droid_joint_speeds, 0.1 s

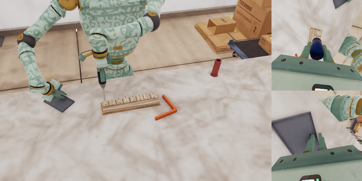R joints 34 57 -43 83 130 -114 7, 362 -353 783, -40 41 -82, -57 59 57, 13. L joints 93 -14 -83 57 120 -114 19, 486 -130 986, -1 -2 -100, -100 -1 1, 37. Torso joints 317. Base. Camera 1365 -165 1711, -71 16 -69, 22 98 0

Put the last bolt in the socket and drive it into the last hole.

[0.03, -0.01, 0.00, -0.06, 0.02, -0.04, -0.02, 0.88, 0.00, 0.00, 0.00, 0.00, 0.00, 0.00, 0.00, 0.75, 0.000, 0.000, 0.000, 0.00]
